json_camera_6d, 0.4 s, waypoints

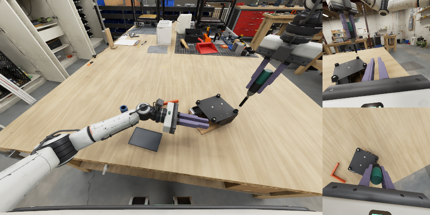R 374 -80 428, 0 67 74, 67 55 -50, 30. L 179 66 442, 98 19 -6, -18 73 -66, 14. Base. Head 0 48. Camera 506, 0 -67 -74
{"right": {"position": [0.374, -0.080, 0.428], "rotation": [0.744, -0.497, 0.446, 0.668, 0.553, -0.498], "gripper": 0.030}, "left": {"position": [0.179, 0.066, 0.442], "rotation": [0.082, -0.660, -0.747, -0.179, 0.727, -0.663], "gripper": 0.014}, "base": [0.000, 0.000, 0.000], "head": [-0.002, 0.839]}

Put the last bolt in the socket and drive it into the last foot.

{"right": {"position": [0.374, -0.077, 0.432], "rotation": [0.739, -0.505, 0.445, 0.673, 0.552, -0.492], "gripper": 0.000}, "left": {"position": [0.179, 0.066, 0.442], "rotation": [0.081, -0.660, -0.747, -0.179, 0.727, -0.663], "gripper": 0.014}, "base": [0.000, 0.000, -0.001], "head": [-0.001, 0.838]}
